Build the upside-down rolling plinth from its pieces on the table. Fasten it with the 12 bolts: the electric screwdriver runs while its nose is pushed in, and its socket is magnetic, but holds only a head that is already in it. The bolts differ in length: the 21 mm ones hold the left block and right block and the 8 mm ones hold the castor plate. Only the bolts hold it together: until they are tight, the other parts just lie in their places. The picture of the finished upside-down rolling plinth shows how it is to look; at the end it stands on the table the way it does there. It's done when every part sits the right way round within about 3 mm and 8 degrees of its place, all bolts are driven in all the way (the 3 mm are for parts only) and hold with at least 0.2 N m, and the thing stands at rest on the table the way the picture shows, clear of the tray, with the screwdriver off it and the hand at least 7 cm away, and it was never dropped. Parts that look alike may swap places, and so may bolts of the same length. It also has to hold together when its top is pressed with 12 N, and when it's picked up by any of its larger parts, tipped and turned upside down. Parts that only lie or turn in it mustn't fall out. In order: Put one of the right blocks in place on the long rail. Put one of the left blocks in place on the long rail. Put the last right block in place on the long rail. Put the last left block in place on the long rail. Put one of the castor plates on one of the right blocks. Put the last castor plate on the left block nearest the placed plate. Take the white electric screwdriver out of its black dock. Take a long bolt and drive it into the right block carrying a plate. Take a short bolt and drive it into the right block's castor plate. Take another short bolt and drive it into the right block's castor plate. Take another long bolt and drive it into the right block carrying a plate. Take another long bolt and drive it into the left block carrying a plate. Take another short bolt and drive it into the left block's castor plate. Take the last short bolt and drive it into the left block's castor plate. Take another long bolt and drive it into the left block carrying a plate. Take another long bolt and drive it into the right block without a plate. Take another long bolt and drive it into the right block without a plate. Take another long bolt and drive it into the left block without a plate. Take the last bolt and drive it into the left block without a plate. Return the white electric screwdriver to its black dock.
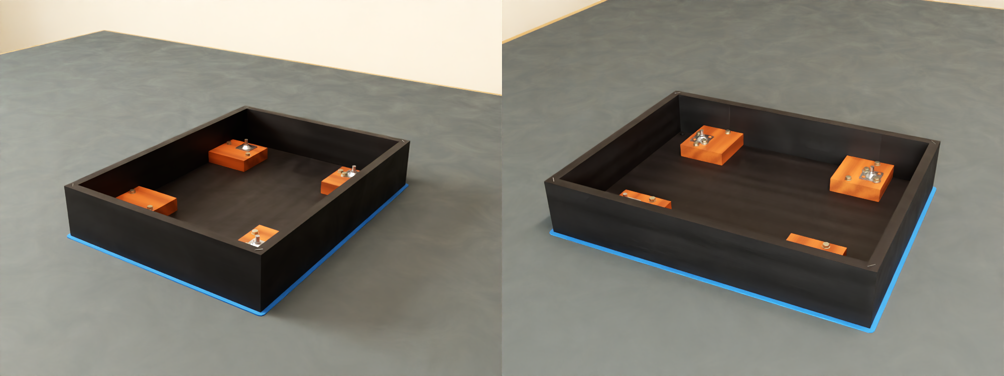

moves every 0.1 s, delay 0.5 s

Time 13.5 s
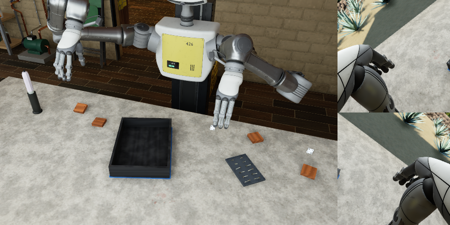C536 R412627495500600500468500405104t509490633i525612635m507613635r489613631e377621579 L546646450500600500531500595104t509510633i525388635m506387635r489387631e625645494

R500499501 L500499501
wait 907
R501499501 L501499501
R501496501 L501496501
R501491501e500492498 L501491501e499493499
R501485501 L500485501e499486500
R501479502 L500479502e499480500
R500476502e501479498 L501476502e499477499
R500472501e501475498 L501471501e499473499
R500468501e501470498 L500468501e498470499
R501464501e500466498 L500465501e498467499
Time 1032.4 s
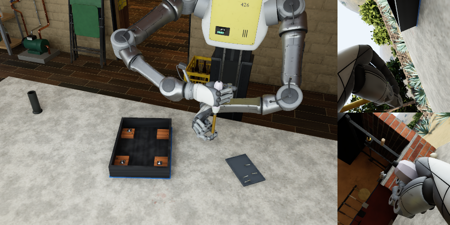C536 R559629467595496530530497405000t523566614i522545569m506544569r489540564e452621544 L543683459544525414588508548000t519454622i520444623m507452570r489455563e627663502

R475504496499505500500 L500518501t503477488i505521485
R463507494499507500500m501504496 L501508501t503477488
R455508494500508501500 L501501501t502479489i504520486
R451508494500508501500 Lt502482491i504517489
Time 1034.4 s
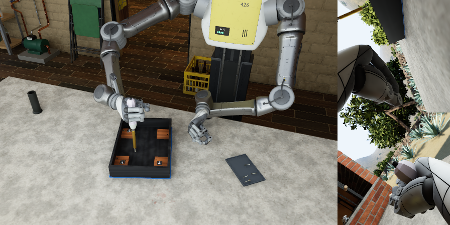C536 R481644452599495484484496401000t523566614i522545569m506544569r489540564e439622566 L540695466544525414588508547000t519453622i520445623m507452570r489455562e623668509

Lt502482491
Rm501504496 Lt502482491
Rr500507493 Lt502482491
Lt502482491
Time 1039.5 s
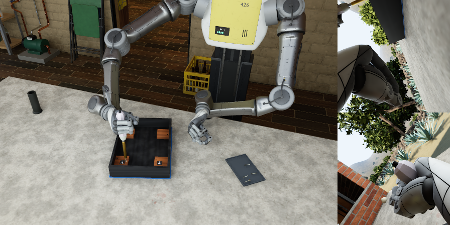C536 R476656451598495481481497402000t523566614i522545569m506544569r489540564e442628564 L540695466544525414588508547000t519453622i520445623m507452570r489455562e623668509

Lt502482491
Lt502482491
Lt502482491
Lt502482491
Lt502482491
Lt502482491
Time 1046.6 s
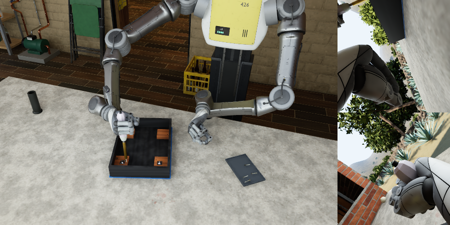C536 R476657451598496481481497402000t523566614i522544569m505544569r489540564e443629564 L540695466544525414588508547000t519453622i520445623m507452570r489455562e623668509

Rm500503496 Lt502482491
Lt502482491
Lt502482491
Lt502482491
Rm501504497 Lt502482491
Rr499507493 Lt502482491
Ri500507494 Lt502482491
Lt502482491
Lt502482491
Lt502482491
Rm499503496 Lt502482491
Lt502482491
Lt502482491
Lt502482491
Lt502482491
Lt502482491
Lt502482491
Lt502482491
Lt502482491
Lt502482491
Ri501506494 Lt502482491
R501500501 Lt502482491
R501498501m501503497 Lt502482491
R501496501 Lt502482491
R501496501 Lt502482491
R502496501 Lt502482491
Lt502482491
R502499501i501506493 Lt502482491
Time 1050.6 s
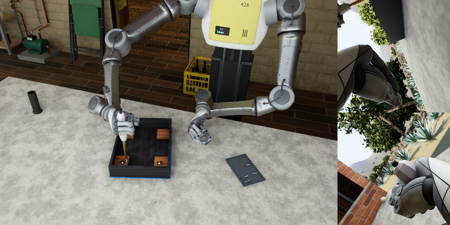C536 R476657451598496481481497402000t523566614i522544569m506544569r489540564e443628563 L540695466544525414588508547000t519453622i520445623m507452570r489455562e623668509

Lt502482491
Rm500503496 Lt502482491
Lt502482491
Lt502482491
Ri500507494 Lt502482491
Lt502482491
Rm501504497 Lt502482491
Lt502482491
Lt502482491
Lt502482491
Lt502482491
Ri501506494 Lt502482491
Rm500503496 Lt502482491
Lt502482491
Rm499503496 Lt502482491
Lt502482491
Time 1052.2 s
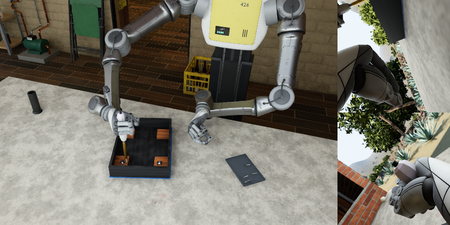C536 R476657451598496481481497402000t523566614i522545569m506544569r489540564e443628563 L540695466544525414588508547000t519453622i520445623m507452570r489455562e623668509

Lt502482491
Lt502482491
Lt502482491
Lt502482491
Lt502482491
Lt502482491
R501499501 Lt502482491
R501496501 Lt502482491
R501496501m500504497 Lt502482491
R501496501 Lt502482491
Lt502482491
R502498502 Lt502482491
R501500502 Lt502482491
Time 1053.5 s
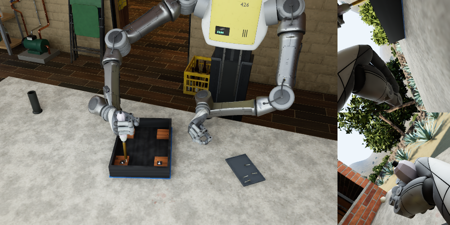C536 R476657451598496481481497402000t523566614i522545569m506543569r489540564e442628563 L540695466544525414588508547000t519453622i520445623m507452570r489455562e623668509

R501501501m501503497 Lt502482491
R501502500 Lt502482491
R502503501 Lt502482491
Lt502482491
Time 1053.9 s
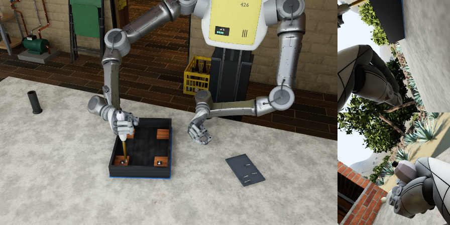C536 R476656451598495481481497402000t523566614i522545569m506544569r489540564e442628564 L540695466544525414588508547000t519453622i520445623m507452570r489455562e623668509

R501502501i501506493 Lt502482491
Lt502482491
Lt502482491
Rm499503496 Lt502482491
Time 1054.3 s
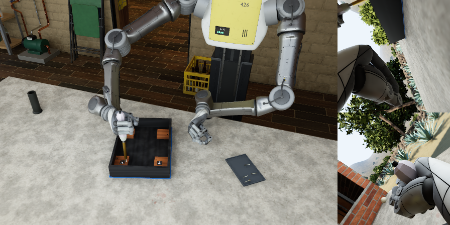C536 R476657451598495481481497402000t523566614i522545569m506544569r489540564e443629563 L540695466544525414588508547000t519453622i520445623m507452570r489455562e623668509

Lt502482491
Lt502482491
Lt502482491
Lt502482491
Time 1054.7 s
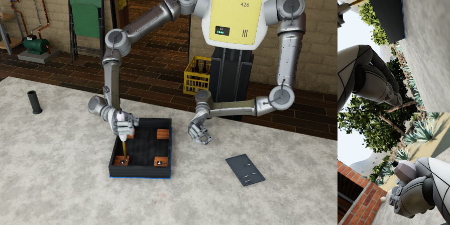C536 R476657451598496481481497402000t523566614i522544569m506543569r489540564e443629563 L540695466544525414588508547000t519453622i520445623m507452570r489455562e623668509

Lt502482491
Lt502482491
Lt502482491
Lt502482491
Lt502482491
Ri500507494 Lt502482491
Lt502482491
Lt502482491
Lt502482491
Lt502482491
Lt502482491
Rm501504497 Lt502482491
Lt502482491
Lt502482491
Lt502482491
Lt502482491
Lt502482491
Rm499503497 Lt502482491
Lt502482491
Lt502482491
Lt502482491
Lt502482491
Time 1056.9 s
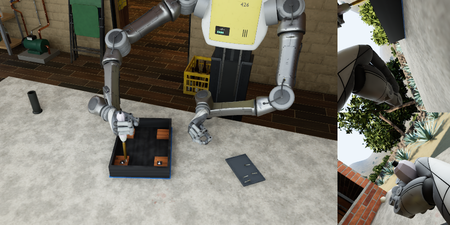C536 R476657451598496481481497402000t523566614i522545569m506544569r489540564e443629563 L540695466544525414588508547000t519453622i520445623m507452570r489455562e623668509

R501499501i501506494 Lt502482491
R501496501 Lt502482491
R502496500 Lt502482491
Rm500503496 Lt502482491
Lt502482491
R502498501 Lt502482491
R502500501r500507494 Lt502482491
R501501501 Lt502482491
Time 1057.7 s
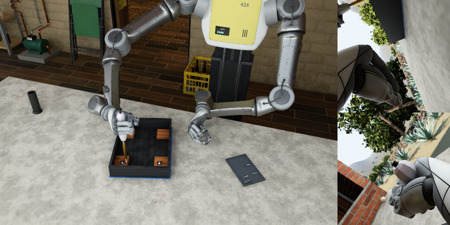C536 R476656451598496481481497402000t523566614i522545569m506544569r489540564e442628564 L540695466544525414588508547000t519453622i520445623m507452570r489455562e623668509

R501502501i501506493m501503497 Lt502482491
R502502501 Lt502482491
Lt502482491
Lt502482491
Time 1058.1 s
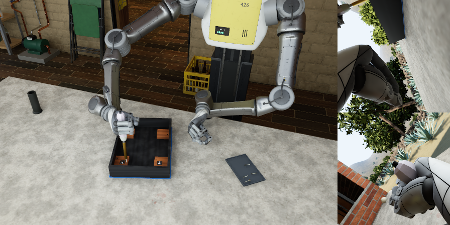C536 R476656450598495481481497402000t523566614i522545569m506543569r489540564e443629563 L540695466544525414588508547000t519453622i520445623m507452570r489455562e623668509

Lt502482491
Lt502482491
Lt502482491
Lt502482491
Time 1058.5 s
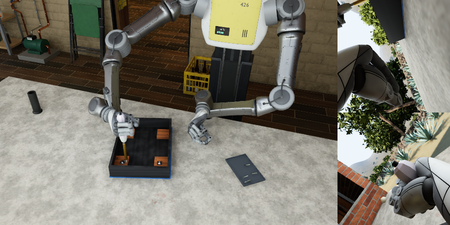C536 R476658450598495481481497402000t523566614i522544569m506543569r490540564e443629563 L540695466544525414588508547000t519453622i520445623m507452570r489455562e623668509

Rm499504497r499507493 Lt502482491
Lt502482491
Lt502482491
Lt502482491
Lt502482491
Lt502482491
Lt502482491
Lt502482491
Lt502482491
Rm501503496 Lt502482491
Lt502482491
Lt502482491
Lt502482491
Ri500507494 Lt502482491
Lt502482491
Lt502482491
Rm500503497 Lt502482491
Lt502482491
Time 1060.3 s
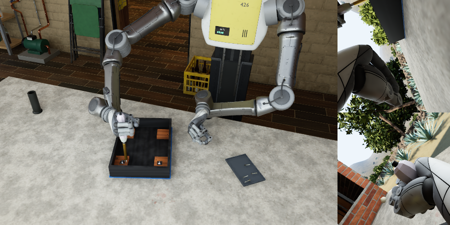C536 R476658450598495481481497402000t523566614i522545569m506543569r489540564e443629563 L540695466544525414588508547000t519453622i520445623m507452570r489455562e623668509

Lt502482491
Ri501506494 Lt502482491
Rr499507494 Lt502482491
Rm499503497 Lt502482491
Lt502482491
Lt502482491
Lt502482491
Lt502482491
Lt502482491
Rm501503497 Lt502482491
Lt502482491
Lt502482491
Lt502482491
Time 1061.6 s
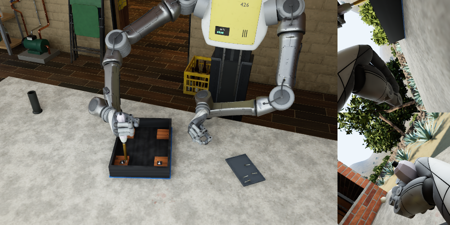C536 R476658450598495481481497402000t523566614i522545569m505544569r489540564e443629563 L540695466544525414588508547000t519453622i520445623m507452570r489455562e623668509

Rr500507493 Lt502482491
Lt502482491
Lt502482491
Lt502482491
Lt502482491
Ri501506493 Lt502482491
Lt502482491
Lt502482491
Rm499503496 Lt502482491
Lt502482491
Lt502482491
Lt502482491
Lt502482491
Rm500504497 Lt502482491
Lt502482491
Lt502482491
Lt502482491
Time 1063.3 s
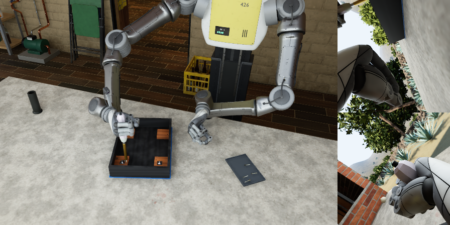C536 R476658450598495481481497402000t523566614i522544569m505544569r490540564e443629563 L540695466544525414588508547000t519453622i520445623m507452570r489455562e623668509

Rm501503497 Lt502482491
Rr499507494 Lt502482491
Lt502482491
Lt502482491
Lt502482491
Lt502482491
Lt502482491
Ri501507494 Lt502482491
Rm500503496 Lt502482491
Lt502482491
Rr499507493 Lt502482491
Lt502482491
Rm499504497 Lt502482491
L502498501t502483491r500500501e498497497
L505494500502499501500t501488494i502511492m500500502r500501502
L510489498505497503500t500499499i501501498m500501506r500501506
L523483494511492507500t499507500i499494500m500500507r500502507
L535477491517488511500t499508501i497493501m500500507r500501506
L543473489521486514500e529501498
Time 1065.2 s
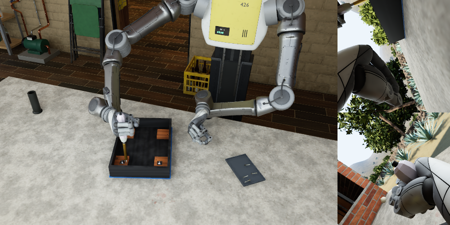C536 R476658450598495481481497402000t523566614i522545569m506544569r489540564e443629563 L540695466544525414588508547000t519453622i520445623m507452570r489455562e623668509

Rm501503496 L548472488522485516500r500500502
Ri500506493 L550472487522485518500r500500501
Rr500507493 L551473487521484520500e530502506
L551474488519485522500
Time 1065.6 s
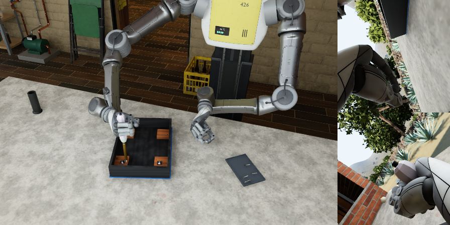C536 R476658450598495481481497402000t523566614i522545569m505544569r489540564e443629563 L546690464548539422583508555000t519456621i520442623m507453577r489457569e630668508

L551476487518488523500
L552479484519495523500
L550482482520503522500
L540490484518513517500
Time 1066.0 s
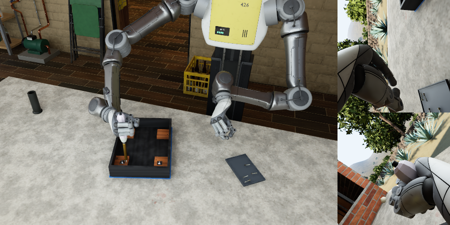C536 R476658450598495481481497402000t523566614i522545569m506543569r489540564e443629563 L566681460547573450568506573000t518460622i519438624m507453580r489457571e644669510

L527498487515521513500
L515505488512527510500
L506509489508530507500
L499512491505531504500
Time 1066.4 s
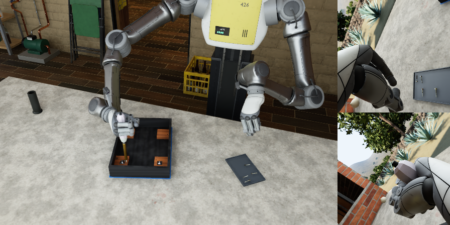C536 R476658451598495481481497402000t523566614i522545569m506543569r490540564e443629563 L586673455523595480557503582000t518460622i519438624m507453580r489457571e661669515

Rm499504497r499507494 L495514492503532502500
Ri501506494 L493516493502532501500e494485479
L491517494501533501500
L490517495501533501500
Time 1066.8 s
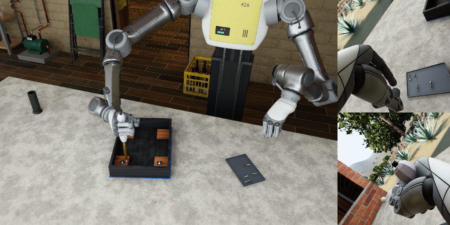C536 R476658450598495481481497402000t523566614i522545569m506543569r490540564e443629563 L595673450504600496577499563000t518460622i519438624m507453580r489457571e672664515

L490516494501532500500
L490516494501532500500
Rm501503496 L491515495501532500500
L491515495500532500500
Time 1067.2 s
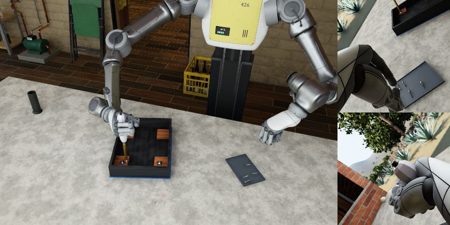C536 R476658450598495481481497402000t523566614i522545569m505544569r489540564e443629563 L593680446500600502599500516000t518460622i519438624m507453580r489457571e674655505

L491515494500532500500
L490515494500532499500
L490515494500532499500
L491520495500529499500
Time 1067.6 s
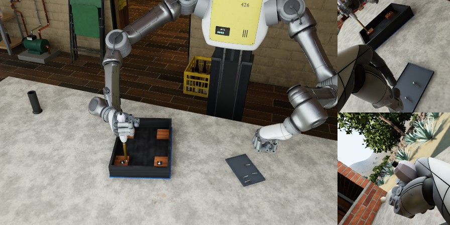C536 R476658450598495481481497402000t523566614i522545569m505544569r489540564e443629563 L588687443501600503595500467000t518460622i519438624m507453580r489457571e664649495

L492525496500525499500
L496526499499515499500
L499522501
R502497502499500501500 L502514502
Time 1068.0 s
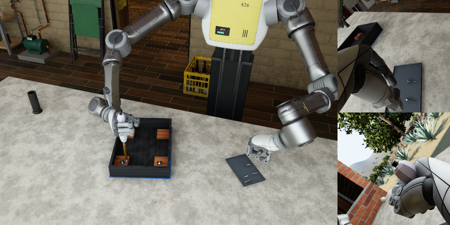C536 R476658450598495481481497402000t523566614i522545569m506543569r489540564e443629563 L584694440502600503569501428000t518460622i519438624m507453580r489457571e647642485

hold
R502498501r500507493
hold
Rm499504497
